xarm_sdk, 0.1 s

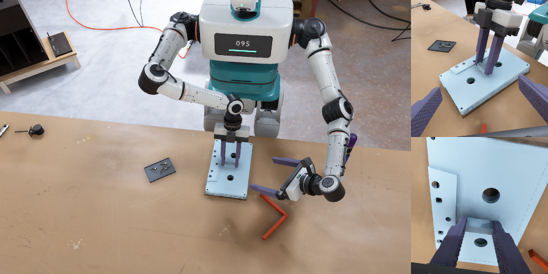R 412 -13 51, 37 -1 -93, 2 100 0, 43. L 507 123 154, -43 -73 -53, -86 51 0, 128. Base. Camera 1151 72 1210, -59 -14 -80, -16 99 -5
right.set_servo_cartesian([412.0, -13.2, 50.9, -180.0, 21.7, 179.1])
right.set_gripper_position(283)
left.set_servo_cartesian([506.6, 122.8, 154.5, -179.5, -58.1, -120.9])
left.set_gripper_position(849)
base.move(0.0, 0.0, 0.0)

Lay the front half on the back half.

right.set_servo_cartesian([414.0, -13.9, 48.8, -179.6, 22.1, 179.1])
right.set_gripper_position(216)
left.set_servo_cartesian([506.6, 122.5, 154.6, -179.5, -58.1, -120.9])
base.move(0.0, -0.1, 0.0)
